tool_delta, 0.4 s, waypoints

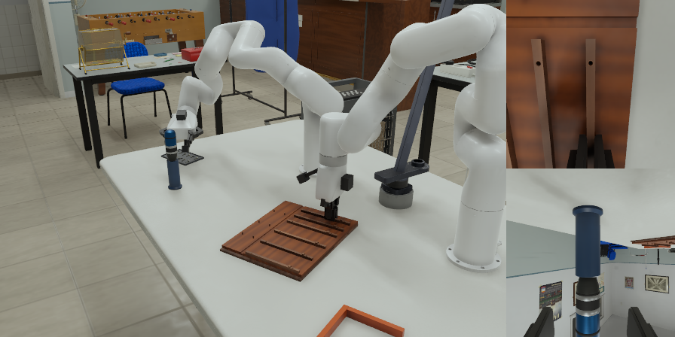R -273 556 1595, -5 25 -97, 100 0 -5, 66. L 202 646 1217, 0 100 -1, 58 0 81, 6. Camera 688, -1 39 92, 100 3 0

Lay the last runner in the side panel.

R500500500 L500500500500500500514
